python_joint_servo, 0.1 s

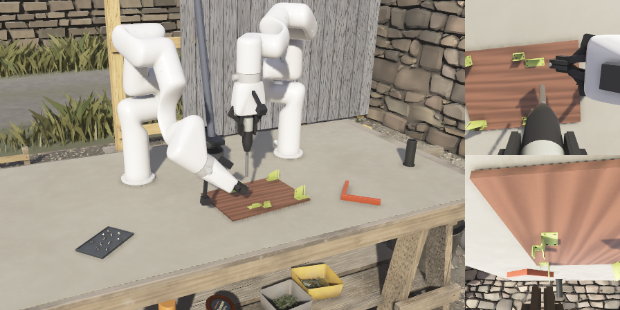R joints 13 13 -2 135 76 53 41, 469 -102 92, 0 78 -62, -100 1 0, 2. L joints 43 12 4 94 -1 74 46, 429 -60 279, 0 0 -100, -1 -100 0, 34. Camera 1772 -748 765, -84 40 -36, 43 91 1
right.servo_j([0.223, 0.235, -0.027, 2.351, 1.325, 0.921, 0.710])
right.gripper.move(0.002)
left.servo_j([0.756, 0.204, 0.063, 1.643, -0.012, 1.296, 0.807])
left.gripper.move(0.034)

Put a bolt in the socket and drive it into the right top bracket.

right.servo_j([0.235, 0.202, -0.015, 2.391, 1.346, 0.905, 0.706])
right.gripper.move(0.000)
left.servo_j([0.749, 0.203, 0.070, 1.640, -0.013, 1.299, 0.738])
left.gripper.move(0.020)
